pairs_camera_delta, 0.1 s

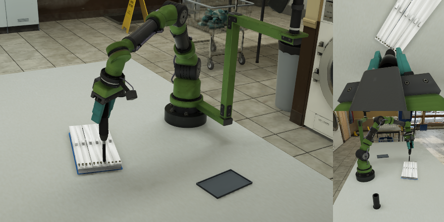R -199 14 1436, -30 81 51, 49 -33 80, 37. Camera 1538, 3 -92 -40

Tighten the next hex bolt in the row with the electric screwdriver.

position x=+1 y=+0 z=+1 grip=-37
